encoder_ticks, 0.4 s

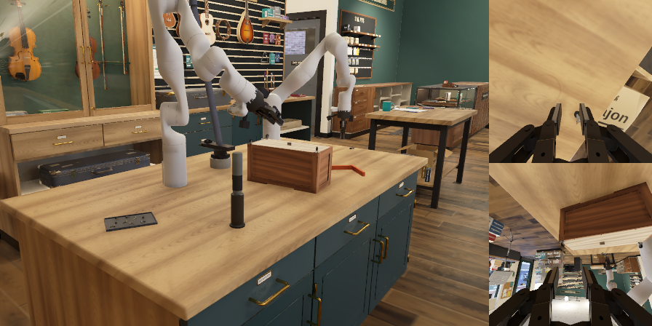R joints 129 -21 146 115 -49 63 -57, 465 -221 290, 21 78 -59, -97 26 0, 36. L joints -35 45 49 100 -42 54 75, 258 762 83, 0 0 -100, -45 89 0, 28. Camera 1226 -1304 464, -62 75 -24, 77 64 1
3519,1812,3714,3358,1487,2761,1402,36,1645,2565,2610,3185,1571,2668,2904,28

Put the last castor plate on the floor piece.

3519,1812,3714,3358,1487,2761,1402,36,1675,2568,2628,3217,1510,2607,2808,32
